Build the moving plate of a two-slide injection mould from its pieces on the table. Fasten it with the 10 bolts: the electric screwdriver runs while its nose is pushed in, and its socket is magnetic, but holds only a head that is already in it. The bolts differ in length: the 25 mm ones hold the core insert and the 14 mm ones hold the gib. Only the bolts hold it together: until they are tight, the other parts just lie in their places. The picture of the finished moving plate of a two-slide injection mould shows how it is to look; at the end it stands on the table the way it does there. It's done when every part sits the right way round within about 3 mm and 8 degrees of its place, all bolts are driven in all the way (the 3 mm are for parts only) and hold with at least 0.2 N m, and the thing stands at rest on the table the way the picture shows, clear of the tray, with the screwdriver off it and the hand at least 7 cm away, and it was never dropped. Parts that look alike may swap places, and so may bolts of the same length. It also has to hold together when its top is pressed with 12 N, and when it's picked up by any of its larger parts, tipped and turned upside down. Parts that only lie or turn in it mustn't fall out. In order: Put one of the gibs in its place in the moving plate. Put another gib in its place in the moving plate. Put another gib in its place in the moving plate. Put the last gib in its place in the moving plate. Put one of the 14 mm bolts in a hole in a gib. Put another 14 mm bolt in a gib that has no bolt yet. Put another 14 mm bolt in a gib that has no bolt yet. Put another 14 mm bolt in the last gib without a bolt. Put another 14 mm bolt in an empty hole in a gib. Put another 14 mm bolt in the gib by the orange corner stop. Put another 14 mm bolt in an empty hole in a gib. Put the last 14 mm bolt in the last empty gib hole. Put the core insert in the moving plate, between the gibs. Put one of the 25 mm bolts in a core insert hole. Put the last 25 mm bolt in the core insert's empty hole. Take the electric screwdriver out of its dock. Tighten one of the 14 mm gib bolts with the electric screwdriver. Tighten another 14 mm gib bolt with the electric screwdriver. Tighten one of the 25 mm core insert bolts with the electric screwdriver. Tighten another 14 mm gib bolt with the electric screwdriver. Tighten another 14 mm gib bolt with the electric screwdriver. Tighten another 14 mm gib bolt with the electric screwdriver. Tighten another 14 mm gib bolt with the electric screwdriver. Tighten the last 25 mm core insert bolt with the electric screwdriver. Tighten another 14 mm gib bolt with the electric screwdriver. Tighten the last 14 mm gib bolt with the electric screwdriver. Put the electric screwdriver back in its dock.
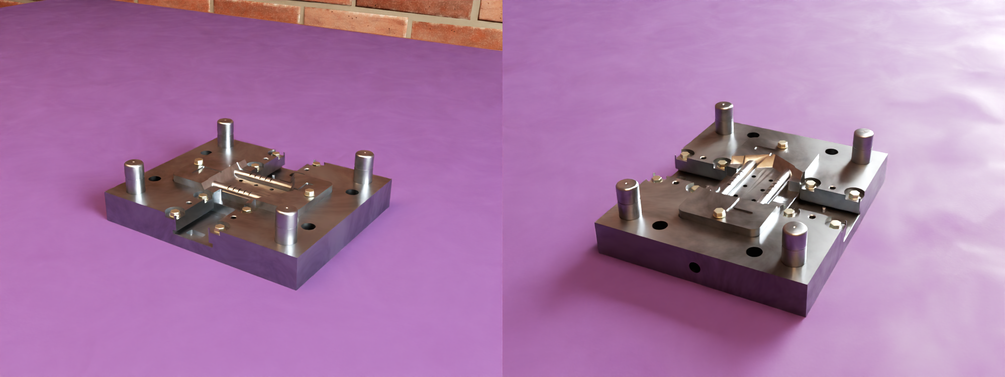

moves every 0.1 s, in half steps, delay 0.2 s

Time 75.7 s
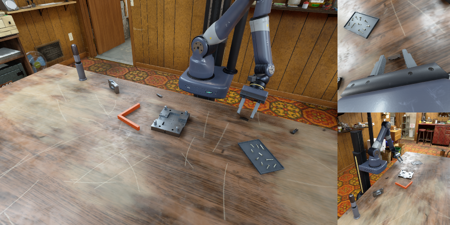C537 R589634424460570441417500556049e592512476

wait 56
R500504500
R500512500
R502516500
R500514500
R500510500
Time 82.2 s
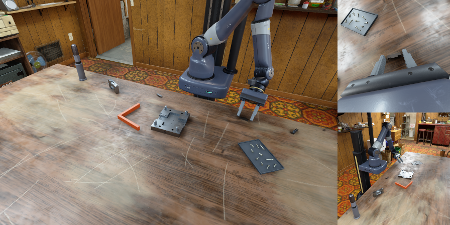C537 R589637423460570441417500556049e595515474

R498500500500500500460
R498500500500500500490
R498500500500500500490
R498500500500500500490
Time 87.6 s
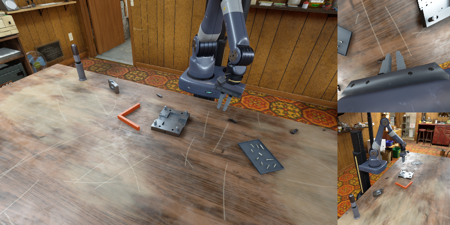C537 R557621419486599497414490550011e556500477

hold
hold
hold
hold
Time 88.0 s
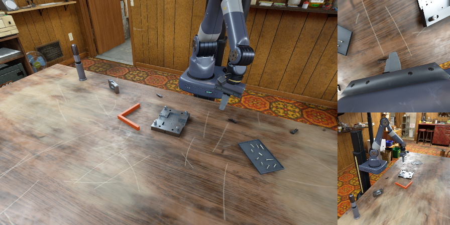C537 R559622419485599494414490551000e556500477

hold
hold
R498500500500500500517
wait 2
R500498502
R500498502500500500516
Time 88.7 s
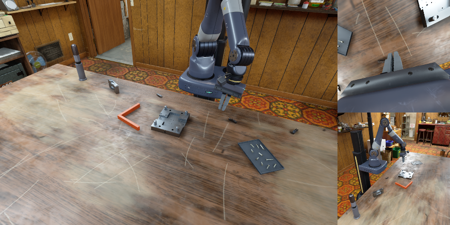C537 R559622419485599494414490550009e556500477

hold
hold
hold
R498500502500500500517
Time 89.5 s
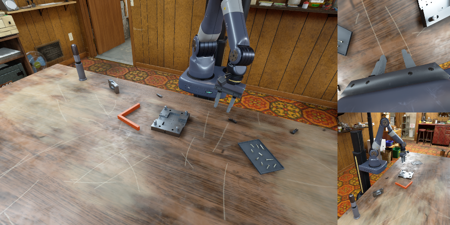C537 R559622419485599494414490550050e556500477

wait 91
R500498500
R506500500500504498500
R516506499502508494500
R530514499504514490500
R542522498503520488500
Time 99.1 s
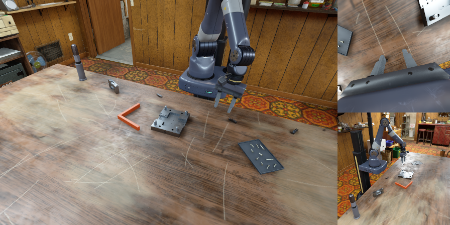C537 R560622419486599494415491552050e557500477

R546530496503524486500
R544536496503522486500
R536538498503518488500
R524532499502512492500
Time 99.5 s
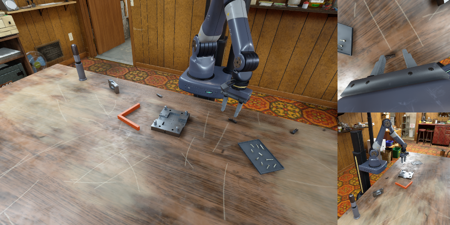C537 R569628418494600499424496564050e559502472

R510522502
R502512502500502498500
R498504502500500498500
hold
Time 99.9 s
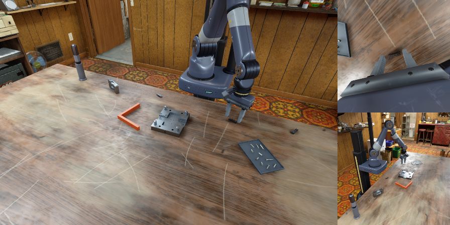C537 R574634418499600500428499570050e562506466

hold
hold
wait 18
R500502502
R500510502
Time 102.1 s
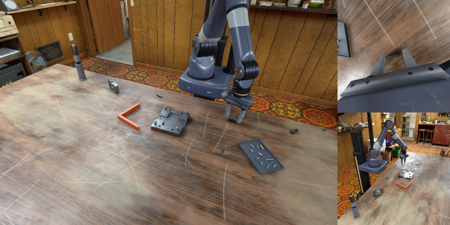C537 R574634418499600500428499570050e561507465

R498516502
R498516502
R498512502
hold
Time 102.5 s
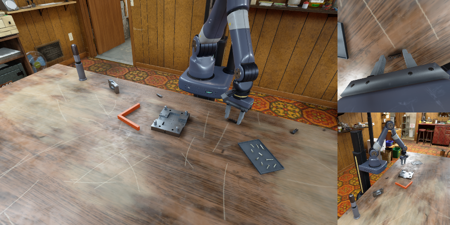C537 R574637418499600500428499570050e562508464

hold
R500500502500500500460
R500500502500500500460
R498498502500500500460
R498498502500500500460
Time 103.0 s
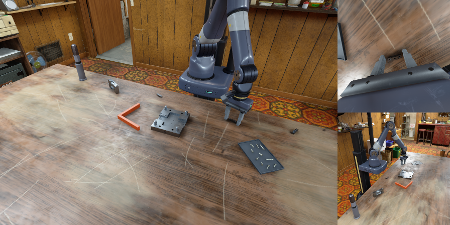C537 R574638418499600500428499570049e562508462

hold
hold
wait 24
R498494500
R498488500
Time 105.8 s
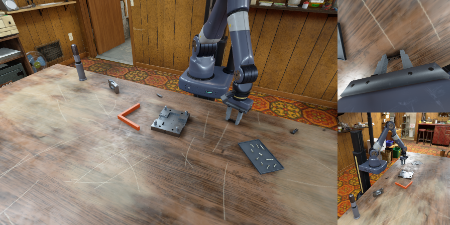C537 R574638419499600501428499570037e562508462

R488478501500498500500
R476468501500496500500
R452460500502492502500
R430456495502486504500
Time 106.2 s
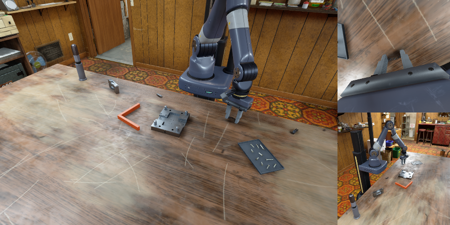C537 R572635418499600501428499569037e561507464

R412460492502482506500
R402466493504480506500
R394474493504478508500
R392484493504478508500
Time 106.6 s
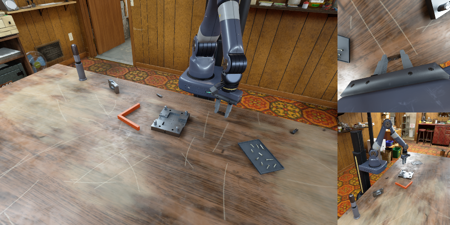C537 R556626417497600502420496560037e554503469

R391494491504478508500
R389502489504478508500
R403514490502482506500
R422524494502484506500
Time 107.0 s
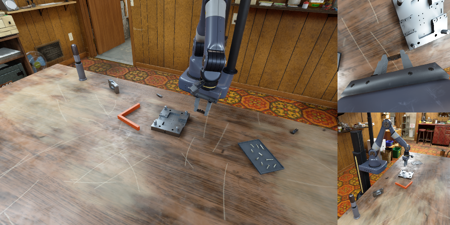C537 R533624414491600504412490546037e545503470

R444528499502488506500
R466526500500494504500
R484520501
R496514500500498500500
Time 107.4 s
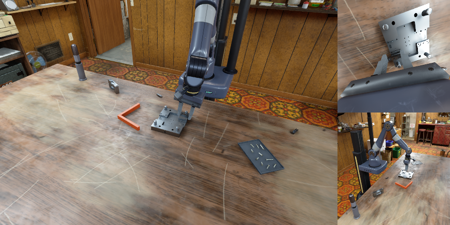C537 R518629413488599505408487537037e538506465

R500506502
hold
hold
hold
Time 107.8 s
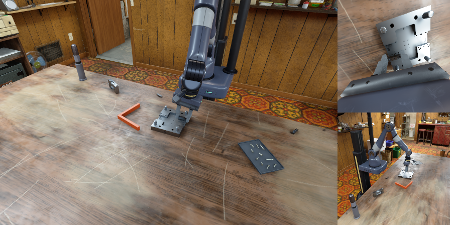C537 R517631413487599505408486535037e536508462

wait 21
R500500502
R498504502
R498508502500500502500
R498508502
R500508502
R500506504
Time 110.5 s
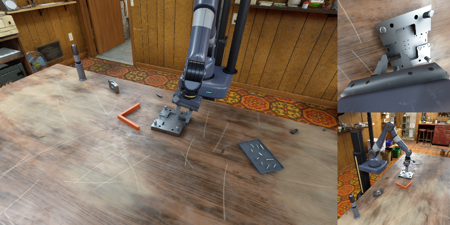C537 R516632413487599505408486536037e536509462

R502504506
R500502506
R498502504
R496502504
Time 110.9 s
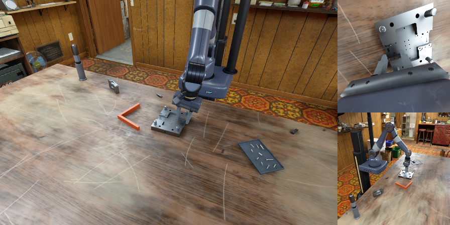C537 R517634413486599505408486536037e536509461

R496502504
R496502504500500498500
R496500504498500496500
R496500502496500490500
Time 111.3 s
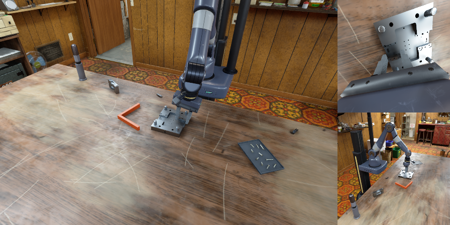C537 R516634413486599505408486536037e536509461

R498500502495500486500
R498500502495500486500
R500502500495500488500
hold
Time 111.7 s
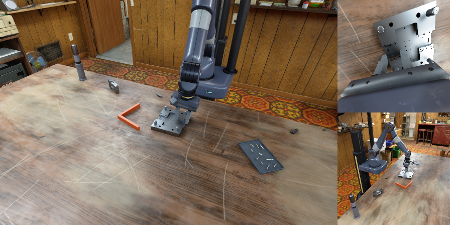C537 R516635413494600502407493536037e534509462

hold
hold
hold
R500498502498500498500
hold
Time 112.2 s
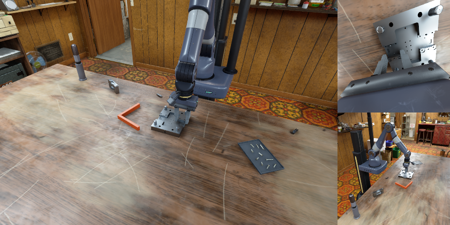C537 R516635413499600501407499536037e532509462

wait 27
R500500500
hold
R500502502
R500502502500500500515
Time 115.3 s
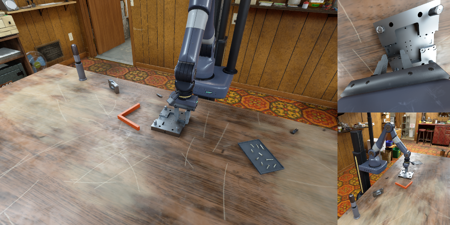C537 R516635413500600500407500536037e532509462

R500502500500500500508
hold
hold
R498498502
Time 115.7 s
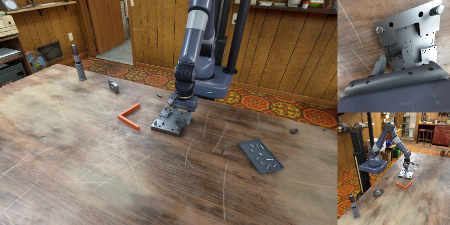C537 R516636413500600500407500536045e532509462

hold
hold
R500494502
R500486502
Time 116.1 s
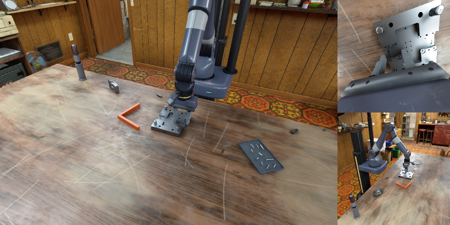C537 R516636413500600500407500536045e532509462

R500476502
R500468500
R502460500
R502460502
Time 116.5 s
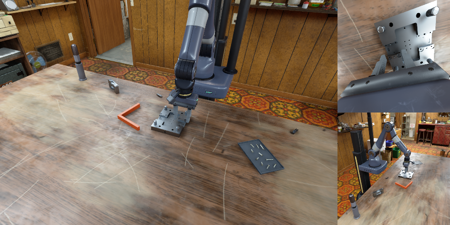C537 R516632413500600500407500536045e532508464

R500468502
R500480502
hold
hold
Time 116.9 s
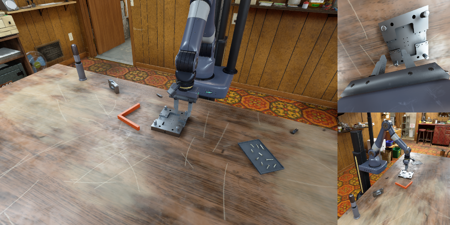C537 R516625413499600500407500536045e534505469

hold
hold
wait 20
B500504500
B500515500
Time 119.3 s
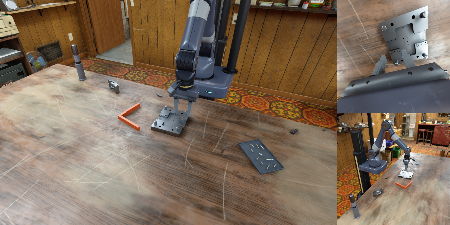C537 R517624413500600500407500536045e534504469

B499529500
B498542500
B498552500
B499558499
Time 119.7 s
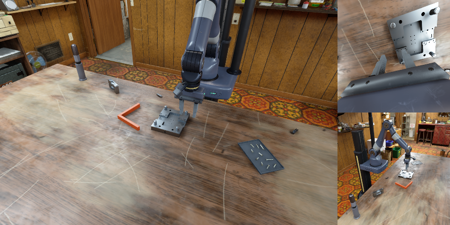C537 R524624410500600500407500536045e540504467

B499559499
B498557500
B498551500
B499541500
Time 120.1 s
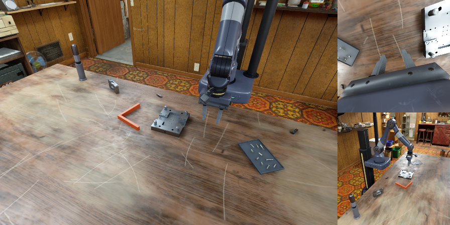C537 R548624401500600500407500536045e562504458

B499529500
B500514500
R496498504
hold
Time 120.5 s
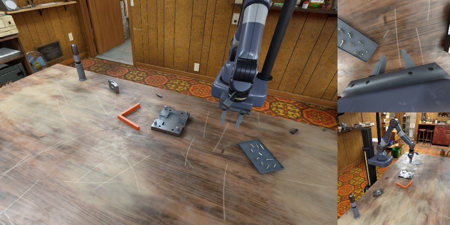C537 R563624395499600500407499536045e580504451

hold
hold
hold
hold
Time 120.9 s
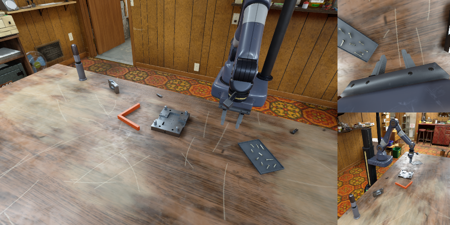C537 R562624395500600500407500536045e580504451

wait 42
R498498504500500500504
R490494510500502500500
R481490523500504500500
R466484540500506500500
R451480556500508500500
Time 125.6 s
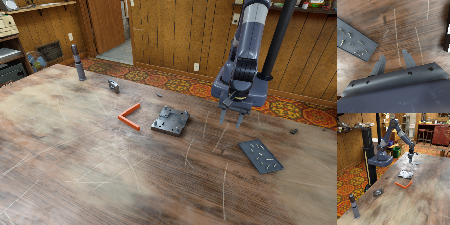C537 R562624396500600500407500537049e580504451

R437480569500510500500
R431482575500512500503
R429486577500514500500
R428492579500514500496
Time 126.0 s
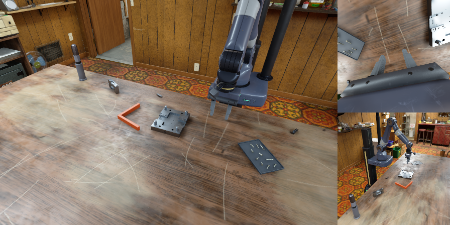C537 R551620407500600500409500542049e577500459

R428494579502512500500
R426496580502512502500
R425500576500512502500
R423504576500514502500
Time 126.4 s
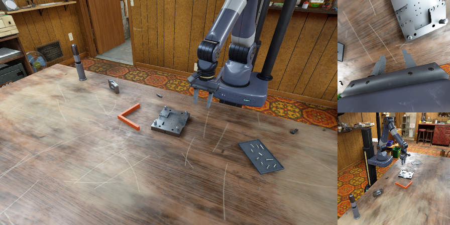C537 R535618423501600500414501551048e572498469

R425508578502514500500
R429512577502512500504
R427516577502512502500
R426520580502512502500
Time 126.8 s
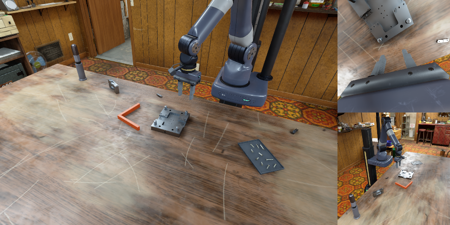C537 R519619440501600499420501560048e566499474

R425522578502512500497
R427524573500512500500
R435528565500512502500
R445532557502510502500
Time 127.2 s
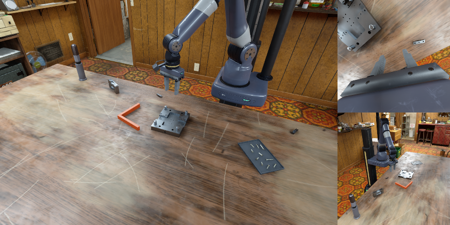C537 R503623457501600500425501567049e555502479

R458534542502508502500
R475528527
R489520515500502500500
R496512504
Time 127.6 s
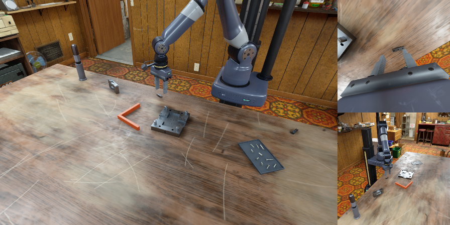C537 R491630469501600500431501572049e545508482

hold
hold
hold
hold
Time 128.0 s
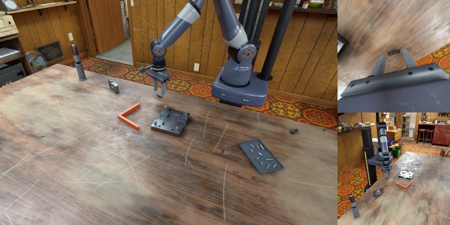C537 R489633470501600500431501573049e542509483

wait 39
R502496500498500504500
R502490502496500506500
R502482502490500510500
R502478502485500517500
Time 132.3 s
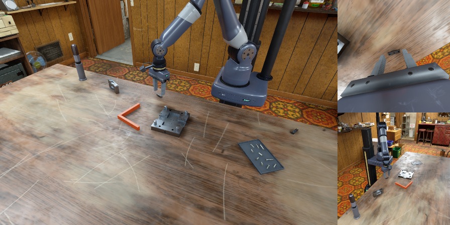C537 R489632470499600499431500573049e542509483

R504476500479500521500
R502480500477500525500
R502484502477500525500
R502490502479500521500
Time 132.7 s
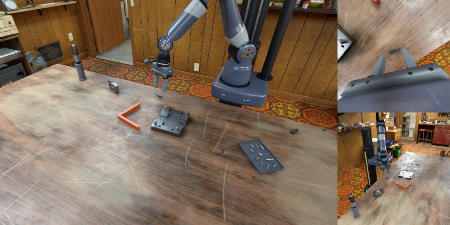C537 R490628470486598486431501573049e548505487

R502496502483500519500
R500500500487500517500
R500500500487500515500
R502502500487500513500
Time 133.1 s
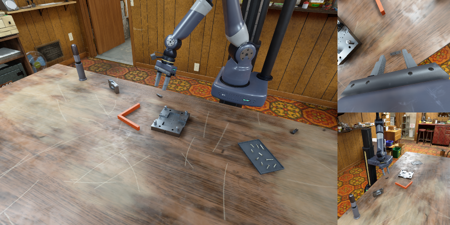C537 R490626471471592472431500573049e553502491

R502504500489500513500
R500506498491498512500
R500508500490498510500
R502510500488500511500
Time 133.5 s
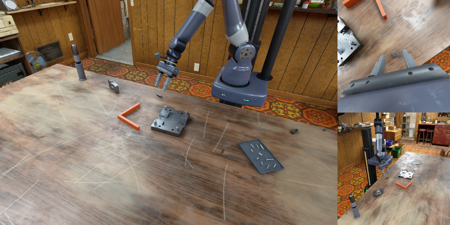C537 R490627470462585464431500573049e552502493

R502512500489500513500
R500514500489500515500
R500518500489500515500
R502520500489500513500
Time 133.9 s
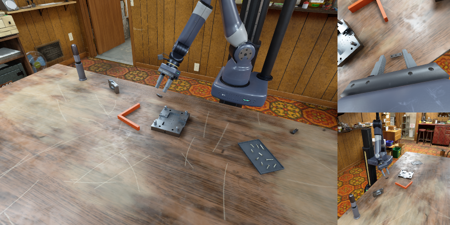C537 R490629471456579457431501572049e548504495

R500516502492500510500
R500510502496500506500
R500506502
R500502500498500500500
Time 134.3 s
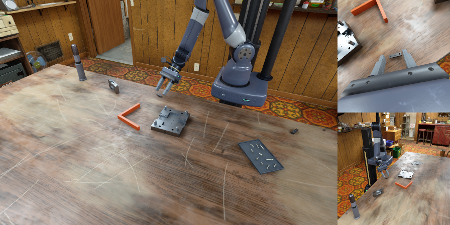C537 R490633471449572452431500573049e541509498

hold
hold
hold
hold
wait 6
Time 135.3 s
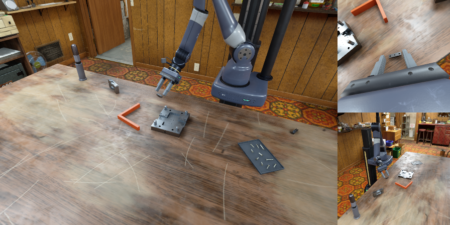C537 R490634471449571451431500573049e539510498

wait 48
R500502500
R500510500
R502514500
R502514500
R500510500
R500506500
